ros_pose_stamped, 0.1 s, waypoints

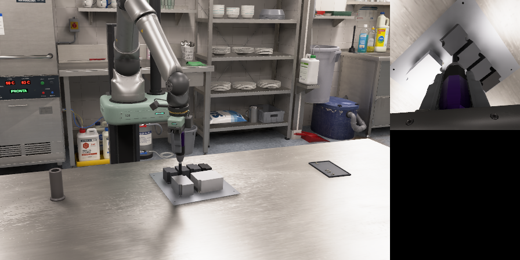R 510 94 143, -7 6 -100, -84 53 10, 31. Base. Camera 1755 -286 595, -90 31 -29, 32 95 2
pose: {position: {x: 0.5101, y: 0.0937, z: 0.1430}, orientation: {x: 0.484, y: -0.874, z: -0.046, w: 0.016}}
gripper: {position: 0.0307}
base: {forward: 0.0000, left: 0.0000, turn_left: 0.000}

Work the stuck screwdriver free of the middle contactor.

pose: {position: {x: 0.5191, y: 0.0875, z: 0.1263}, orientation: {x: 0.478, y: -0.873, z: -0.087, w: 0.034}}
gripper: {position: 0.0000}
base: {forward: 0.0000, left: -0.0004, turn_left: -0.001}
